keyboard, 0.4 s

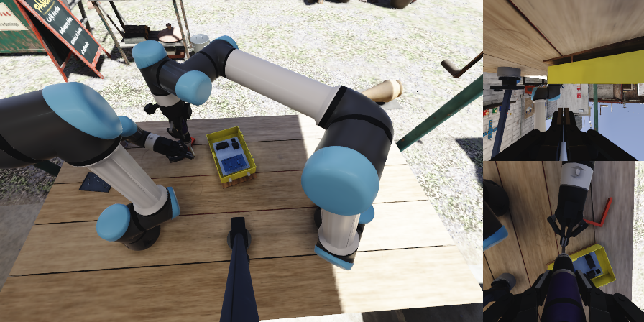R -219 528 436, 0 100 0, 9 0 100, 45. L -242 714 442, 94 26 -24, 25 0 97, 1. Camera 847, 0 87 50, 100 0 0

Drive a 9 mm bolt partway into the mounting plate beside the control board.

R> x10 L> f1 z15
